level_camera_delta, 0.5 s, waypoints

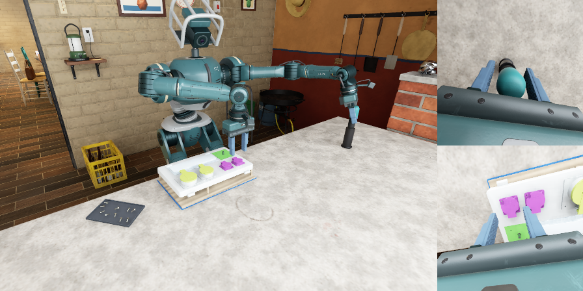R 68 416 831, 1 100 1, -82 1 -57, 46. L 612 387 1077, 30 94 -16, -49 0 -87, 54. Base. Camera 530, 0 43 90, 100 1 0

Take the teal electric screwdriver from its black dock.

R500501500500500500500 L500499500500500501456 B500500500
